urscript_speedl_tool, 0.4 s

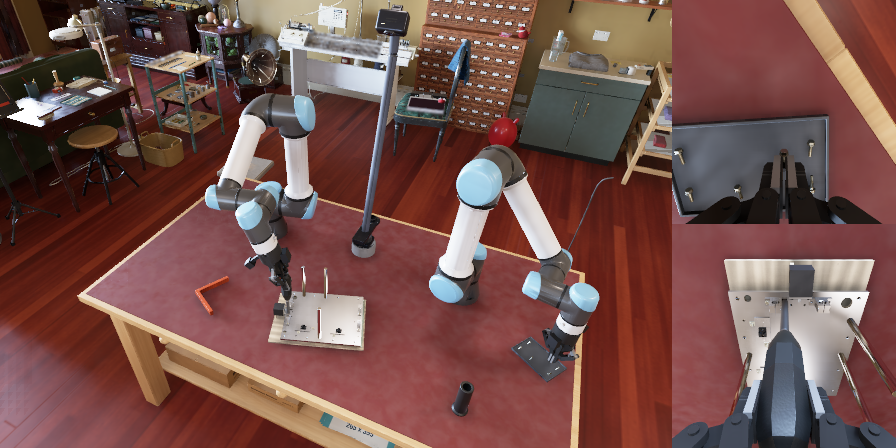R -145 1042 1050, 34 94 -3, 9 0 100, 32. L 720 1205 889, 0 100 0, 45 0 -89, 2. Camera 1252, 1 61 79, 100 -2 0

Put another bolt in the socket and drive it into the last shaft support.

speedl(in_tool([-0.014, -0.002, -0.040, 0.00, 0.00, 0.00]), a=5) # right
rq_move(189) # right
speedl(in_tool([-0.044, -0.035, -0.039, 0.20, -0.15, -0.18]), a=5) # left
rq_move(255) # left
